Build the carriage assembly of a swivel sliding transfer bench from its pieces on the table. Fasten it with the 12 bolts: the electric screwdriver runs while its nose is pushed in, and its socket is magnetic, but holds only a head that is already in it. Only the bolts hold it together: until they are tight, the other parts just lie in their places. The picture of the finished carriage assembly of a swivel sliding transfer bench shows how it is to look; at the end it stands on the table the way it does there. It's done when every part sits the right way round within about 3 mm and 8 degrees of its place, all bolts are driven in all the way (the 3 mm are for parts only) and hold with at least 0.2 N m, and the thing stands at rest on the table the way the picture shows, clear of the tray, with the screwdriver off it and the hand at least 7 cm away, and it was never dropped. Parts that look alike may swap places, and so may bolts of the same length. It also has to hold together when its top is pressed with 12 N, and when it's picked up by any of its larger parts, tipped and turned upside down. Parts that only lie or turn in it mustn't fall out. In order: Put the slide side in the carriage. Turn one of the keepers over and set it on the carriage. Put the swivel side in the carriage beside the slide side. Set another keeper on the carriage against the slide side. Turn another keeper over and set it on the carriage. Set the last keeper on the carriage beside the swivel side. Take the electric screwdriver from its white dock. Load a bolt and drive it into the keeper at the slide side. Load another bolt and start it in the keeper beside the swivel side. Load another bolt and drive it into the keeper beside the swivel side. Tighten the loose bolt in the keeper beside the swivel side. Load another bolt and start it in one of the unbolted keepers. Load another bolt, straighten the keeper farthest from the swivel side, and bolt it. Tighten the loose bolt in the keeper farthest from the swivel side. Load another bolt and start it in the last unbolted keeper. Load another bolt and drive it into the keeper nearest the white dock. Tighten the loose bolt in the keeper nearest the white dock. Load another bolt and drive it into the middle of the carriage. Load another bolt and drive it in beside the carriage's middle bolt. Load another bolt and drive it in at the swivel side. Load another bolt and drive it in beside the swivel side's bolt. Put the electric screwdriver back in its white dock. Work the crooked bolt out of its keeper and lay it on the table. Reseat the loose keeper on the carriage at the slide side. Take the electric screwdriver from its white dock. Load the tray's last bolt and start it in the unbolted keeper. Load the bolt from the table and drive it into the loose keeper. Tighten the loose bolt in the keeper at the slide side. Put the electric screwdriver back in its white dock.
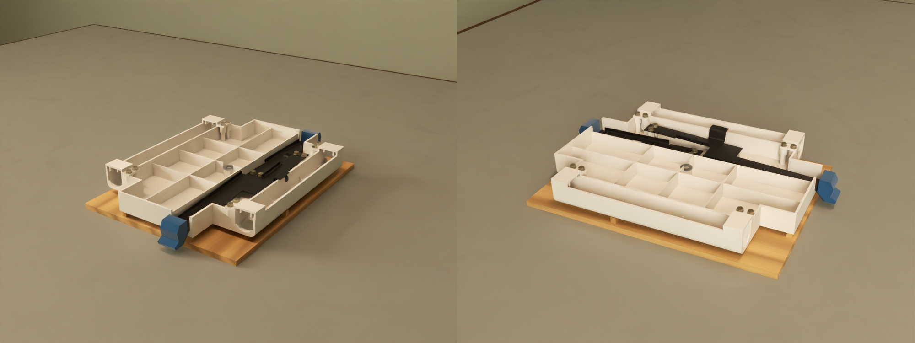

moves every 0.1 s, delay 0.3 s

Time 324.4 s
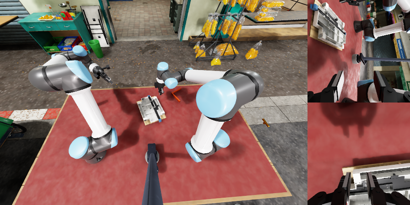C557 R520688401499600501517502401023 L409652401576532444515407468050

R546500507499518500497 L473498490510499517504
R546500507499518499500 L473498490510499516500
R545500506500517499497 L472497491510499516500
R546500506500517499500 L472497491510499516497
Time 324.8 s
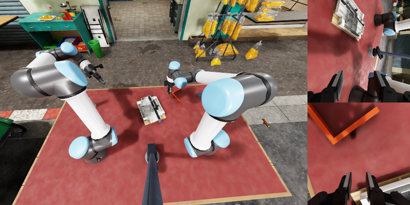C557 R541688404498600501490501400020 L396650397566557451537418456050

R548499506500518499500 L472497489510499517500
R548499506500518499500 L473497489510498516500
R547500506500517499497 L474497489510498516500
R547501506500517499500 L473497489510499516500
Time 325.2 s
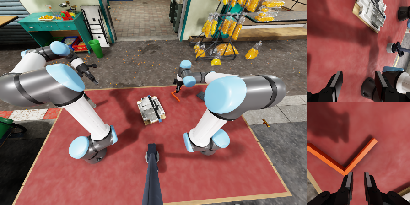C557 R561688407499600501464500407018 L384649393552577463555436446051

R547501505500518499500 L472496490511499516500
R546501505500517499500 L472497490511498516504
R547500505500517499496 L472497490511498516500
R547499505499517500500 L473497490510498516496
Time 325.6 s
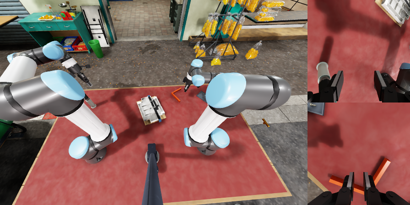C557 R582688409499600501441500420015 L372648388534591477569459440051

R547499506500518500500 L474498491510498516500
R547500506500518499500 L477506492509498514500
R546500505500517499500 L483515494507499511500
R545500505500516499500 L490518497
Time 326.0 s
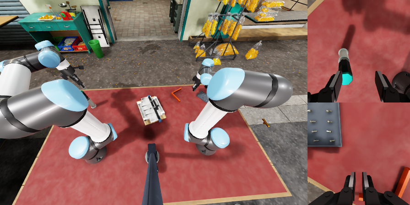C557 R603688411498600501421499438011 L360646384513599493578485439052

R540500505499514499503 L498514500
R529500504499511499503 L500509500500500501500
R518500502500507499497
R507500501
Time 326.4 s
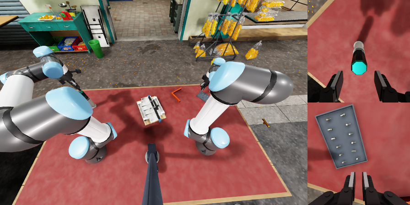C557 R625688414499600501407499462012 L353653382501600501580500439052

hold
R500500500500500500500
hold
hold
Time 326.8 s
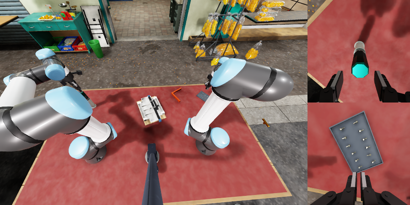C557 R630688414500600500405500468007 L353653382501600501580500440052

hold
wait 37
L500505499500501500500
L500511499500501500497
L501516498500501500507
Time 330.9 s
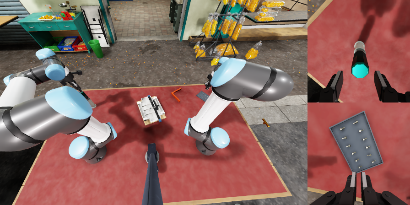C557 R630688414499600500405500468007 L353654382500600501580500439052

L502519498500501500505
L501520499
L500519499501501500507
L500517499
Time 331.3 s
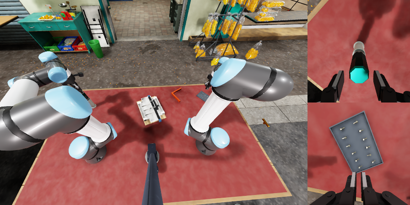C557 R630688414499600500405500468007 L354660382501600501579500438047

L500514500
L500509500
hold
hold
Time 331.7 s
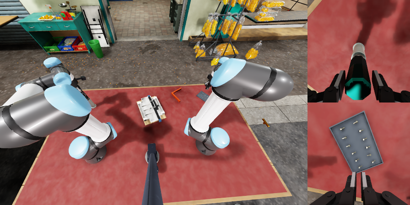C557 R630688414499600500405500468007 L354668381501600502578500437044

L500499500500500500494
hold
hold
hold
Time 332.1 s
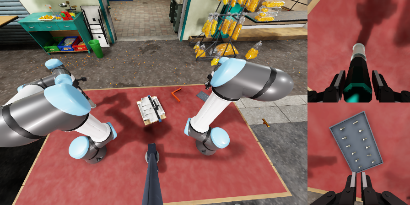C557 R630688414499600500405500468007 L354668381501600502578501437043

L500500500500500500462
hold
hold
hold
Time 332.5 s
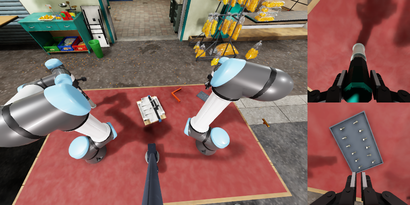C557 R630688414499600500405500468007 L354668381501600502578501437033

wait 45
R500501500500503500500 L500496500
R499503500501507499500 L500490500
R498504499502511499500 L499478499
R498504499502515499500 L499465499
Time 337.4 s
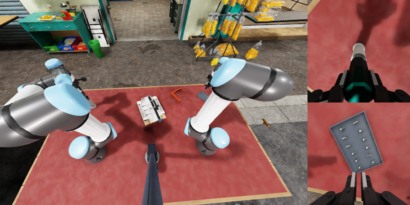C557 R630688414500600501404500471007 L354667381501600502578501437033

R498505499502518499500 L500457499
R498505498502518498500 L501455499
R498505498502518498500 L501454500
R497505498502518499500 L500453501
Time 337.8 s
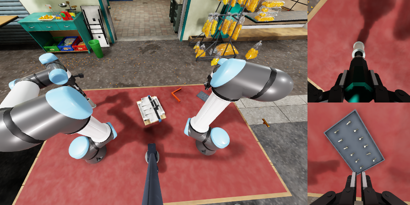C557 R629690414501600503400502491007 L354654381501600502578501437033

R497505498502517499500 L507461501499503500500
R498505499502518498500 L517469501499508500500
R498505498502518499500 L527482502500513500500
R498505498503518499500 L534493501500516500500
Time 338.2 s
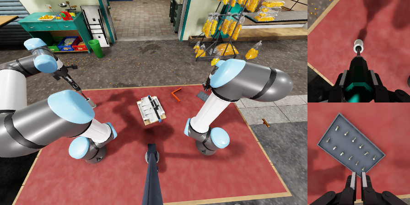C557 R628692413505600505402504522007 L356634381500600502576501435033

R498505499503518499500 L538499500500518500500
R498505498503518499500 L540499501500518500500
R498505498503518499500 L541499502500518499500
R498505498503518499500 L540500502500518499500
